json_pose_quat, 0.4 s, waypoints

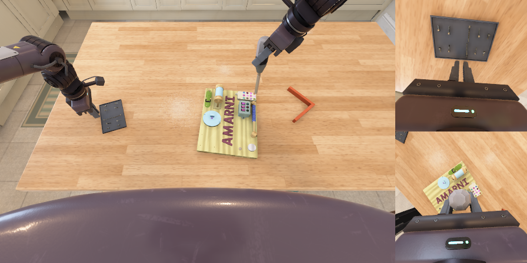R 567 -189 269, 18 34 -92, 80 -60 -6, 34. L 516 408 44, 0 0 -100, -94 -33 0, 9. Base. Head 0 62. Camera 121 0 640, 47 0 -89, 0 -100 0
{"right": {"position": [0.567, -0.189, 0.269], "rotation": [0.112, -0.879, -0.435, -0.160], "gripper": 0.034}, "left": {"position": [0.516, 0.408, 0.044], "rotation": [0.002, 0.817, -0.577, 0.000], "gripper": 0.009}, "base": [0.000, 0.000, 0.000], "head": [-0.001, 1.082]}

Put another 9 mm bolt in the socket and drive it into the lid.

{"right": {"position": [0.564, -0.034, 0.273], "rotation": [0.179, -0.757, -0.600, -0.185], "gripper": 0.000}, "left": {"position": [0.516, 0.409, 0.044], "rotation": [0.002, 0.817, -0.576, 0.001], "gripper": 0.010}, "head": [0.000, 1.080]}
